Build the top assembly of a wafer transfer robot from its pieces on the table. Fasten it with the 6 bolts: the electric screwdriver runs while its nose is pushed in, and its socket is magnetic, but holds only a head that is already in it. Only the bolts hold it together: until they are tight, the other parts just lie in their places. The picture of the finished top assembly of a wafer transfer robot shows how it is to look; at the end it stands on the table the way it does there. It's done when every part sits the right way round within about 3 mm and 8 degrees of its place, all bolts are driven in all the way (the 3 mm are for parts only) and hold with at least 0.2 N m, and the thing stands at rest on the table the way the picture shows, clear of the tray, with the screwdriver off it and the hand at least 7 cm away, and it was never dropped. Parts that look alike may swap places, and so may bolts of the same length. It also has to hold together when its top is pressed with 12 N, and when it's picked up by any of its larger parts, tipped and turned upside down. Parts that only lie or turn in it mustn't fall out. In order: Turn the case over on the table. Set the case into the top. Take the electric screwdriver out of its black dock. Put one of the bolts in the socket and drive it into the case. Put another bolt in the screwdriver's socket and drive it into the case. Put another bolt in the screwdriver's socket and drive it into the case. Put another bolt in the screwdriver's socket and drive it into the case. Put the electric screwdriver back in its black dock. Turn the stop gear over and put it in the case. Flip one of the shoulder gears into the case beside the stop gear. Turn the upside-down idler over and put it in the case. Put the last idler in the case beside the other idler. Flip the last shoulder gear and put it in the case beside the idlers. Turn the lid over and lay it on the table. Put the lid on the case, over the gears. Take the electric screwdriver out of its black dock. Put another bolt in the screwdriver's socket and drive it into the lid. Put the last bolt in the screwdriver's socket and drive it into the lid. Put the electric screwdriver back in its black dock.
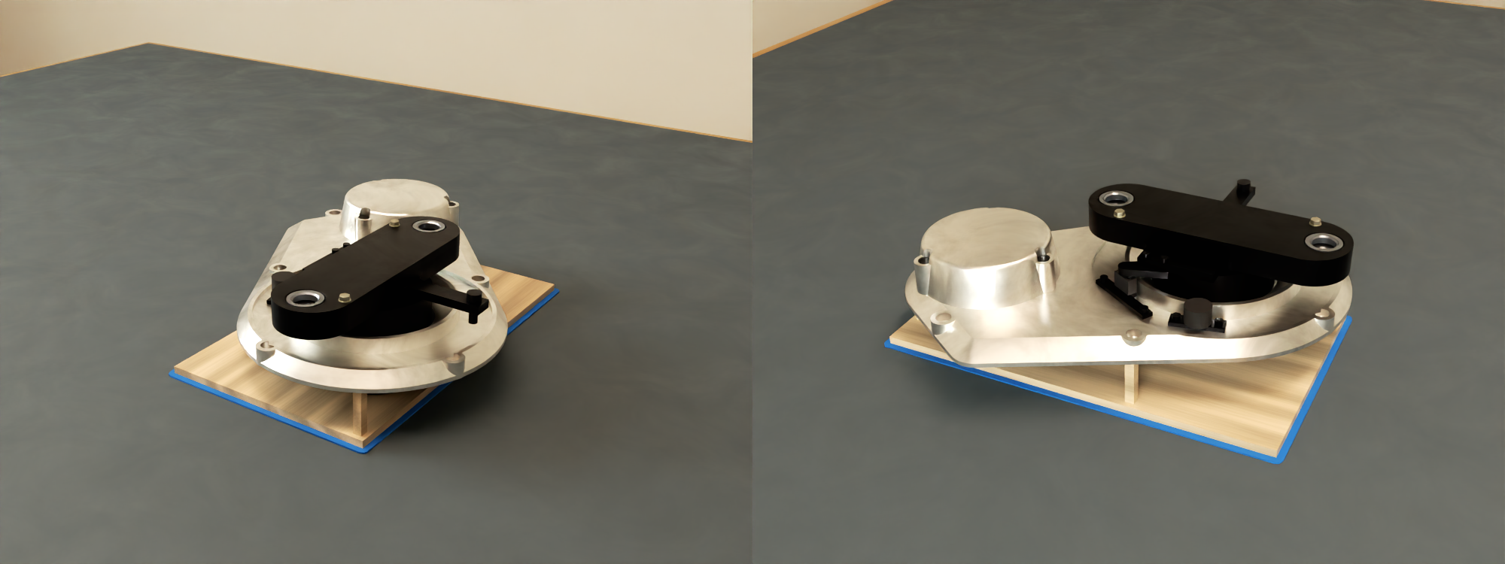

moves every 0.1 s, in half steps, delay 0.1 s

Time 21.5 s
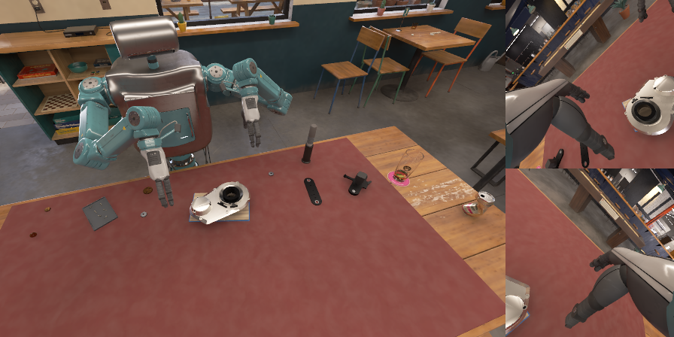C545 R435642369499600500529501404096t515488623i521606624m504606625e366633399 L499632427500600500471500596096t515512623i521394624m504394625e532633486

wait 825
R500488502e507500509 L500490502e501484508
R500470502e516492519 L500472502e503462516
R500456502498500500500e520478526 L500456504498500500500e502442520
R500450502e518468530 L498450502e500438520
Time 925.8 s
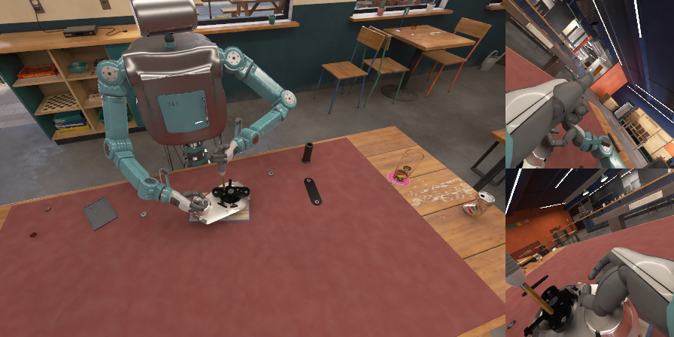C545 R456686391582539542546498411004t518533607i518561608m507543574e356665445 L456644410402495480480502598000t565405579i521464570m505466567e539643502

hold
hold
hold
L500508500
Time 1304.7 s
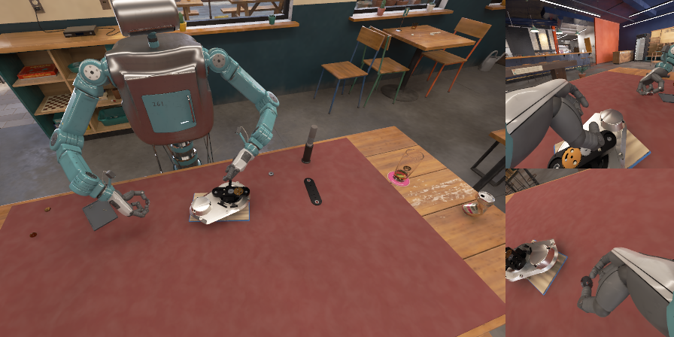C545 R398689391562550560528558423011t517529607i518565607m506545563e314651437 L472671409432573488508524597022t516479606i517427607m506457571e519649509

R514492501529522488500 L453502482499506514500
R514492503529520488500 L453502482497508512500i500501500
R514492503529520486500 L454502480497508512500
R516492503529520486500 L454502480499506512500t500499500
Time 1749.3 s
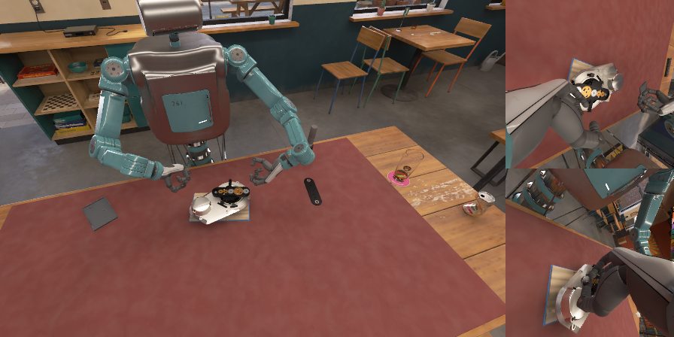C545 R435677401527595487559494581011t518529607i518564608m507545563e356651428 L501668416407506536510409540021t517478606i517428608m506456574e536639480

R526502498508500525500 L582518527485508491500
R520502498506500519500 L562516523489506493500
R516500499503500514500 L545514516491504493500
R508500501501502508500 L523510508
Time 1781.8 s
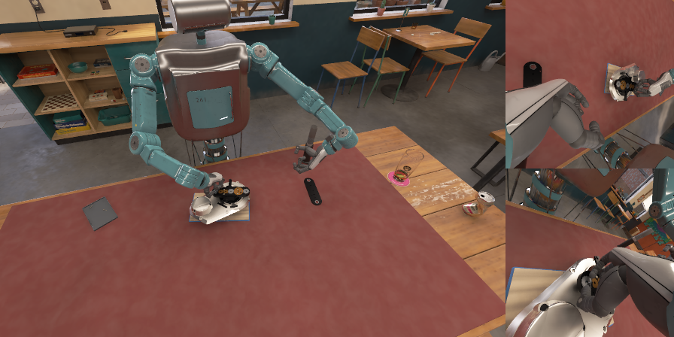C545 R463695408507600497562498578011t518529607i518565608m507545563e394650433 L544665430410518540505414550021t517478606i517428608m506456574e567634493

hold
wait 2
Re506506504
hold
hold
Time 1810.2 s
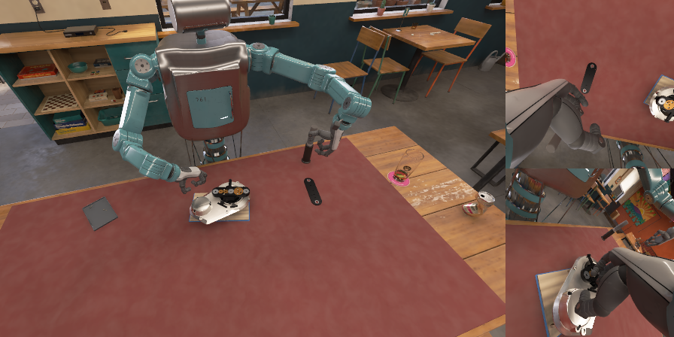C545 R444680402511599497582493557021t517522606i517572608m507543574e374650437 L560646426425556534444418513027t516482606i516424608m506456574e572605485

R461488487502518496500 L525550494507488464500i500498500
R459488486502518496500 L520554498503488464500i500499500
R459488486502518498500 L516554495499488464500t500502501i500499500
R461488487500518498500 L514556497495488463500e505508508
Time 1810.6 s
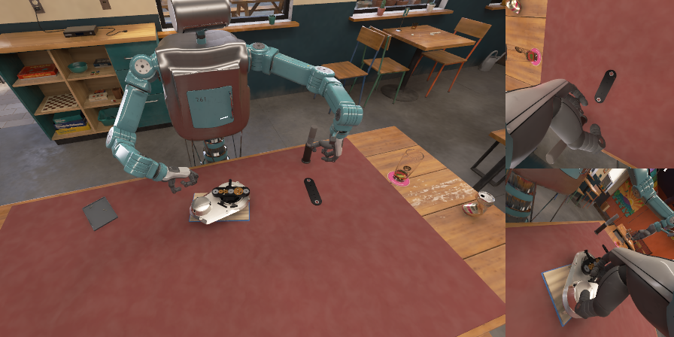C545 R435678399513599497588490546021t517522606i517572608m507543574e367649439 L566657424438572531425434503029t516483606i516423608m506456574e571606483

R463488487500518496500 L512556497495488465500i500499500
R463490489502518496500 L510556497495486465500
R463490489502518496500 L506558497495488465500
R461490489502516498500 L504562498491490465500
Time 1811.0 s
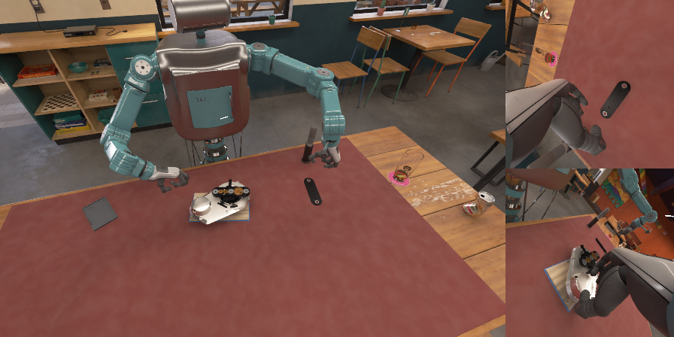C545 R427675396515599496594488533021t517522606i517572608m507543574e360649443 L569670423456587524410456496031t516485607i516422608m506456574e571609484

R461492489502516498500 L502562500485490467500
R465494489500514498500 L502560502483490468500
R469494491500514498500 L502560502483492468500
R474494494500512498500 L500556500483492468500
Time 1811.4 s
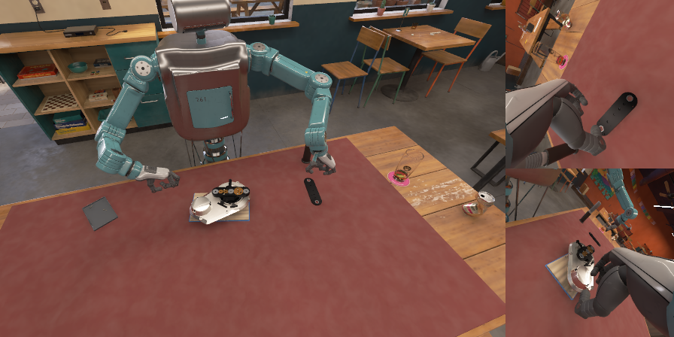C545 R419673394516599495597486522021t517522606i517572608m507543574e354648446 L571683423477596513403478492031t516485607i516422608m506456574e570615485

R478496494500510498500 L498552502484494473500
R482498494502506498500 L496544502488496479500e492520495
R486500497502506498500 L498536504491496485500
R490500497 L498522500
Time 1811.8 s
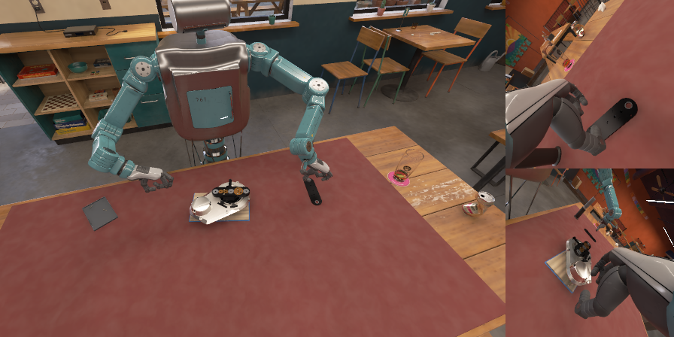C545 R415672393517598494598484515021t517522606i517572608m507543574e351647448 L571694423496600502401497489031t516485607i516422608m506456574e568620485

R496498500
hold
L500500500500500500500
hold
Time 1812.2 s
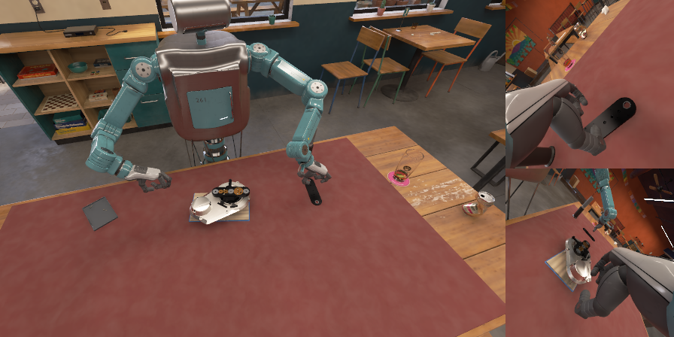C545 R414672392517598495598483513021t517522606i517572608m507543574e350647448 L571697423499600500401499488031t516485607i516422608m506456574e568622484

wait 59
L502512502
L502532502
L500550500500500498500
L500558498
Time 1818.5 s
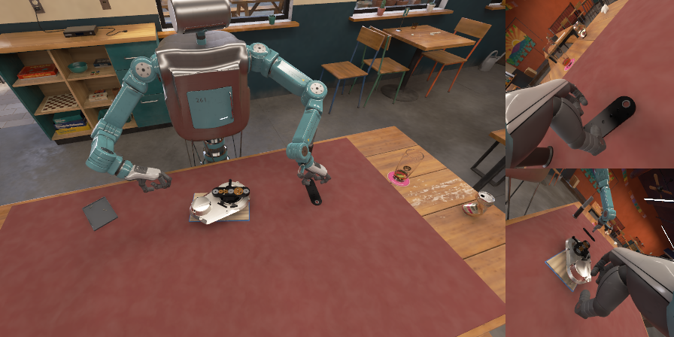C545 R414672392517598495598484513021t517522606i517572608m507543574e350647448 L571700423499600500401499488031t516485607i516422608m506456574e567623484

L498552498
L500540500
L500522500
L500510500
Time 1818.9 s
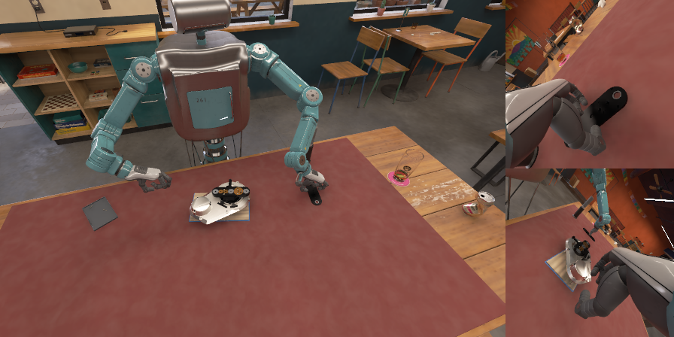C545 R414672392517598495598484513021t517522606i517572608m507543574e350647448 L571711423500600500401500488031t516485607i516422608m506456574e563629482

hold
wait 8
L500502500
hold
L500502500t500498499i500502500
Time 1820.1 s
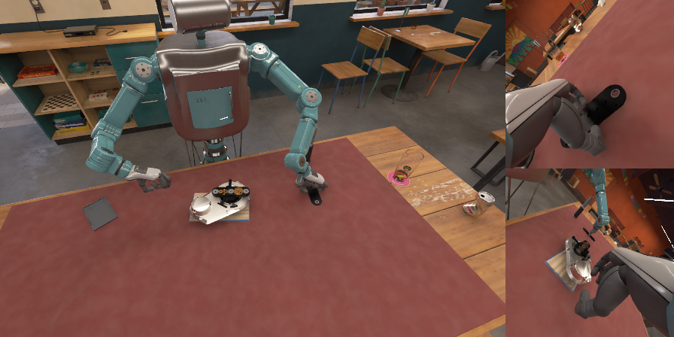C545 R414672392517598495598484513021t517522606i517572608m507543574e350647448 L571712423500600500401500488031t516485607i516422608m506456574e562630482

L500502500t500498500
L500504500t500496500i500505499m500500497
Lt500499500i500501500m500501500
Lt500498500m500500501
Lt500498499i500502500m500500501
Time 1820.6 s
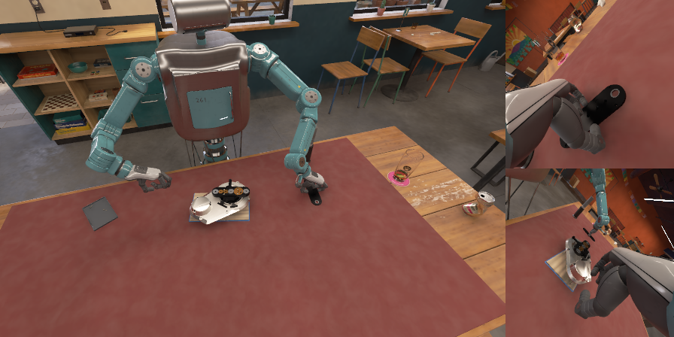C545 R414672392517598495598483513021t517522606i517572608m507543574e350647448 L571712423500600500401500488027t516482607i516424607m506457573e562630482

Lt500495499i500504499m500500497
hold
Li501505499m500500497
Lt501494499m500500497
Li501506499m500500497
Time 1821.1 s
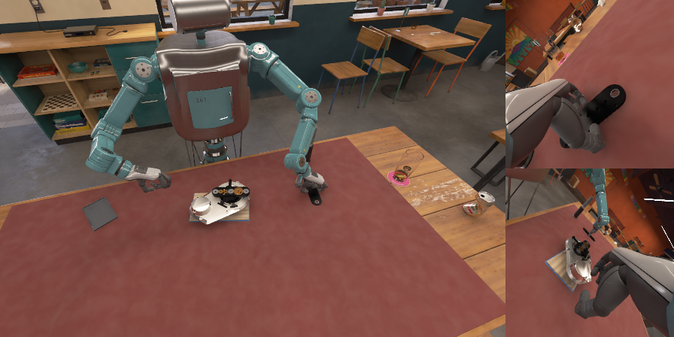C545 R414672392517598495598483513021t517522606i517572608m507543574e350647448 L571713423500600500401500488027t516482607i516424607m506456570e562630482

Lm500500497
Lm500500497
Lm500500497
Lm500500497
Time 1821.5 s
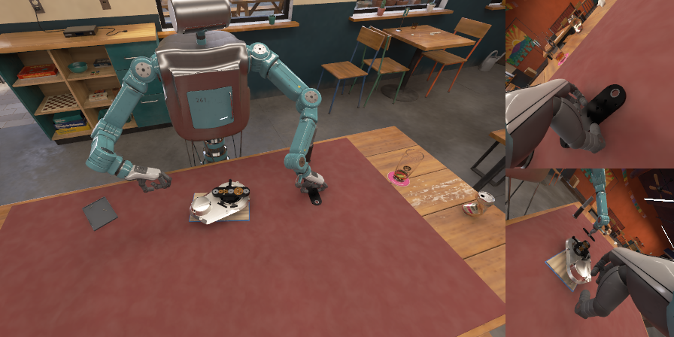C545 R414672392517598495598483513021t517522606i517572608m507543574e350647448 L571712423500600500401500488027t516482607i516424607m506456567e562630482

Lm500500497
Lm500499498
Le480572540
Lm500499499
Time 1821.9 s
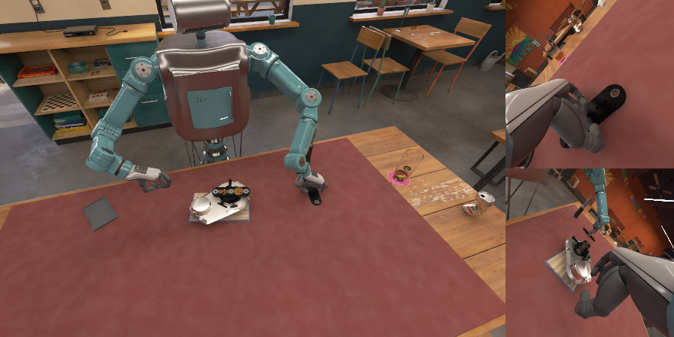C545 R414672392517598495598483513021t517522606i517572608m507543574e350647448 L571712422500600500401500488027t516482607i516424608m506456563e562630482

L507502509
hold
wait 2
L502500502t499494498
L502496502
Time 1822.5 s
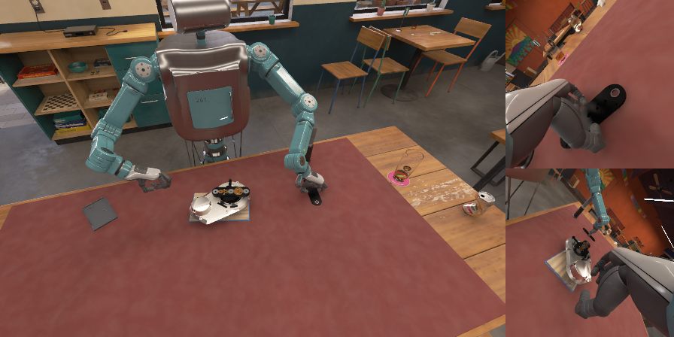C545 R414672392517598495598483513021t517522606i517572608m507543574e350647448 L571712423500600500401500488027t517482607i517425607m506455563e560639487

L500488500
L500480498
L500472500
L500470500
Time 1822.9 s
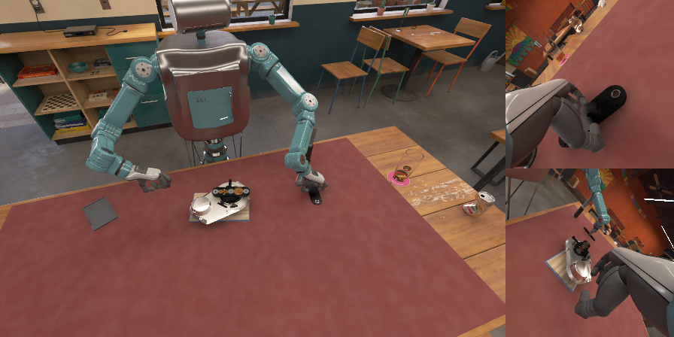C545 R414672392517598495598484513021t517522606i517572608m507543574e350647448 L571710423500600500401500488027t516481607i516424608m506455563e561638487

hold
L500494498t500495499
hold
hold
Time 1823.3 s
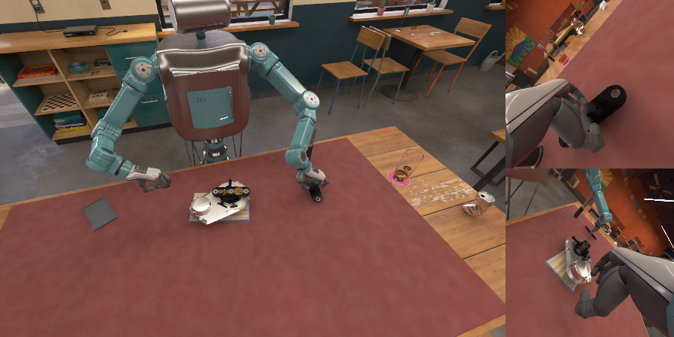C545 R414672392517598495598484513021t517522606i517572608m507543574e350647448 L571707423500600500401500488027t516481607i516424608m506455563e562637488

hold
Lt501494499i501507498
hold
hold
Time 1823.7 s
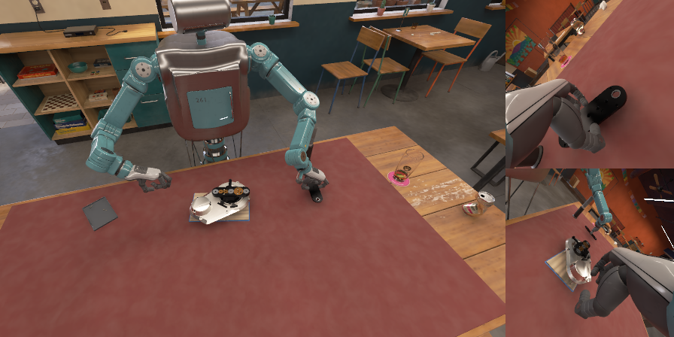C545 R414672392517598495598484513021t517522606i517572608m507543574e350647448 L571707423500600500401500488027t516482607i516424608m506455563e562637488

Lt500493498
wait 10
Li501507497
hold
hold
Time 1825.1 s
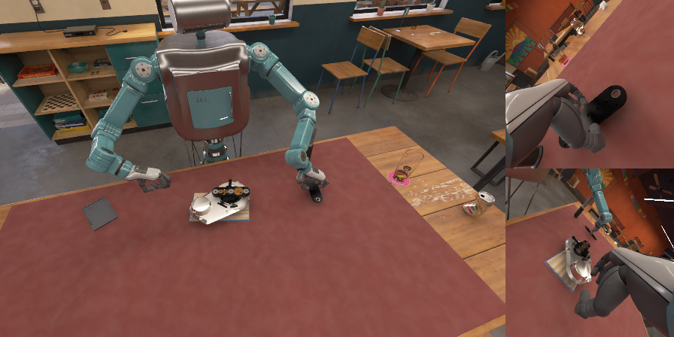C545 R414672392517598495598484513021t517522606i517572608m507543574e350647448 L571707423500600500401500488027t517482607i517424608m506455563e562637488

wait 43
Lt499494499
hold
hold
hold
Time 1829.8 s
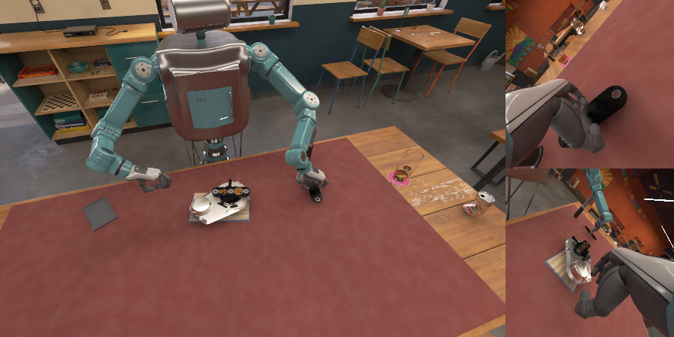C545 R414672392517598495598484513021t517522606i517572608m507543574e350647448 L571707423500600500401500488027t516482607i517425608m506455563e562637488

L500496498
L503482492t501493498
L506464482
L510442473
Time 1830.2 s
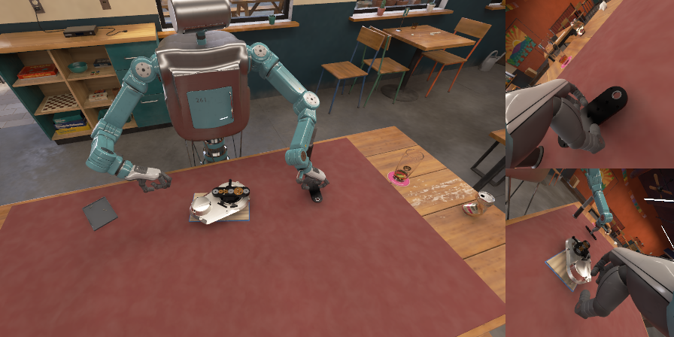C545 R414672392517598495598484513021t517522606i517572608m507543574e350647448 L571705422500600500401500488027t516482607i517425607m506455563e562636487

L513426465
L513420461
L511422461e501462470
L509438469
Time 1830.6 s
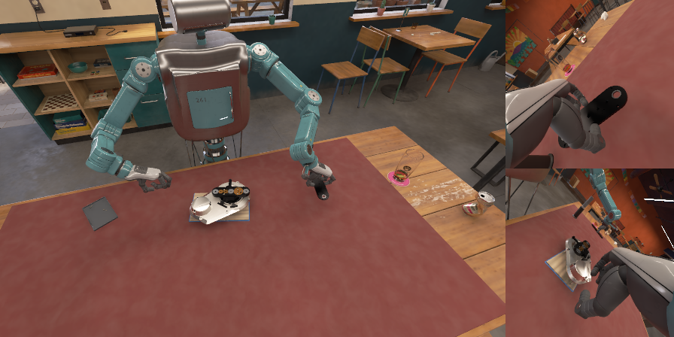C545 R414672392517598495598484513021t517522606i517572608m507543574e350647448 L574691415500600500401500488027t516482607i517425607m506455563e563631483

L506456478
L503478490
L500492496
hold
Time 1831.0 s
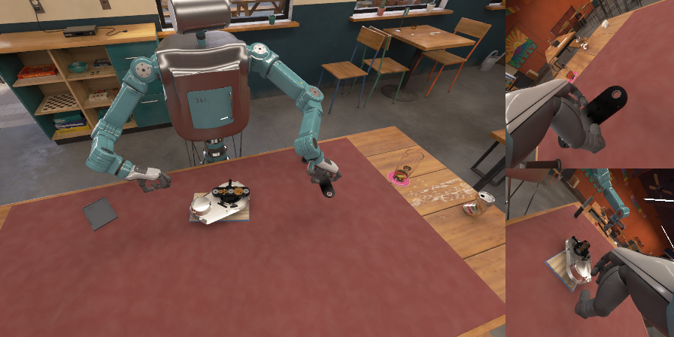C545 R414672392517598495598484513021t517522606i517572608m507543574e350647448 L575681410500600500401500488027t516482607i517425607m506455563e562626479

hold
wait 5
B500497500
B500489500
B500477500
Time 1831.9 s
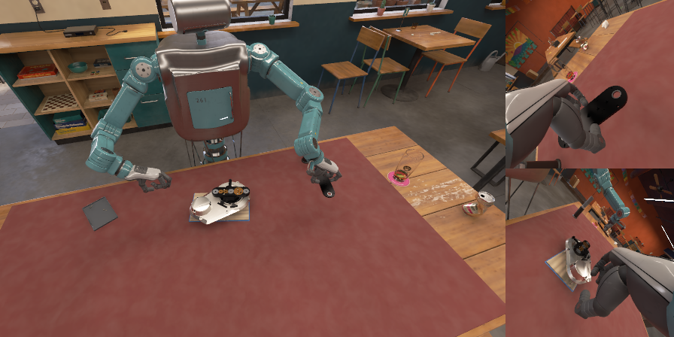C545 R413672392517598495598484513021t517522606i517572608m507543574e350647448 L575681410500600500401500488027t516482607i517425607m506455563e562626479

B500464499
R496502498500500500500 B500453499
L496498500 B500446499
R498500500 B501441499
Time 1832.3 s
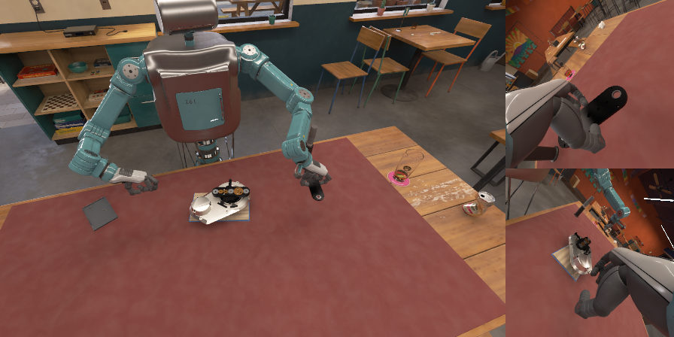C545 R399672388517598494598484513021t517522606i517572608m507543574e336647444 L561681406500600500401500488027t516482607i517425607m506455563e548626475

B501438499
B500438499
B500441499
B500448499
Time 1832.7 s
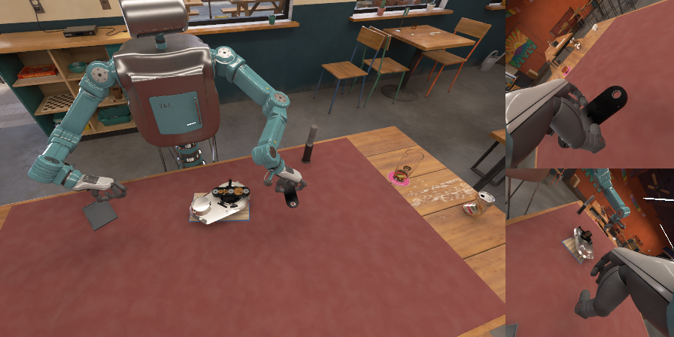C545 R373672380517598495598484512021t517522606i517572608m507543574e310647436 L535681397500600500401500488027t516482607i517425607m506455563e522626466

B500456499
B500467500
B500479500
B500491500
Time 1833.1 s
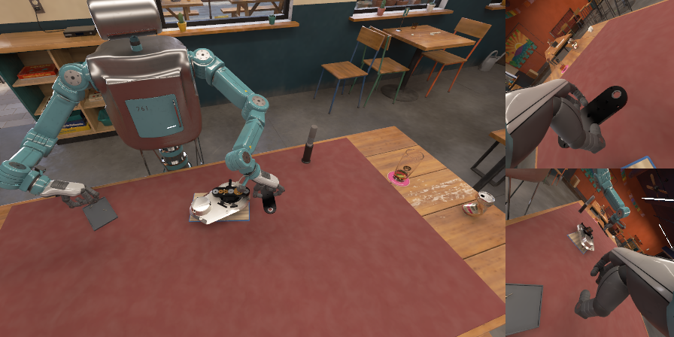C545 R353672374517598495598484512021t517522606i517572608m507543574e290647431 L515681391501600500401501488027t516482607i517425607m506455563e503626460

hold
hold
hold
hold
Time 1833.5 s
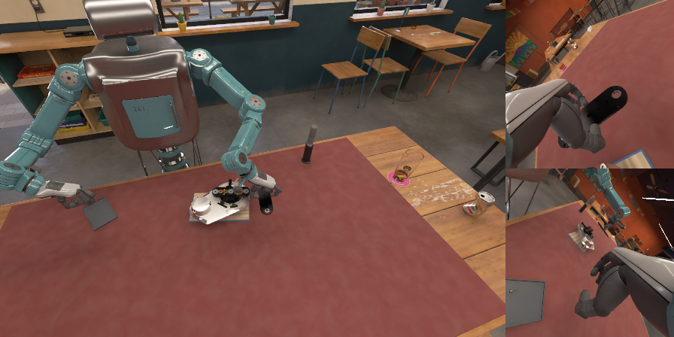C545 R351672374517598494598484512021t517522606i517572608m507543574e288647430 L513681391500600500401500488027t516482607i517425607m506455563e501626460

hold
hold
Li500506498
hold
hold
